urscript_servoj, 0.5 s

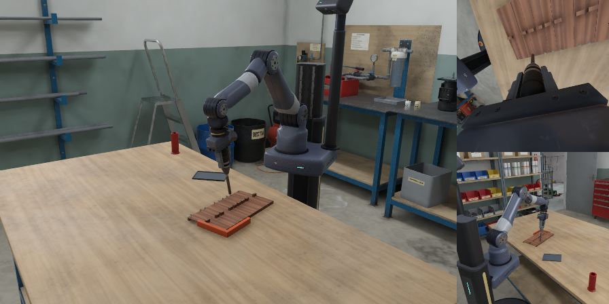R joints 9 50 58 0 85 -90, 571 -82 164, -24 3 -97, 96 -15 -24, 36. Torso joints 466. Base. Camera 1839 624 660, -84 -46 -30, -48 88 0
servoj([0.1565, 0.8753, 1.0207, -0.0077, 1.4840, -1.5673])
rq_move(172)
set_torso([0.466])
set_base([0.000, 0.000, 0.0000])

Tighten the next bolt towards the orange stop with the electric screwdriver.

servoj([0.1474, 0.6973, 1.2853, -0.0055, 1.1813, -1.5619])
rq_move(253)
set_base([0.000, 0.000, 0.0001])
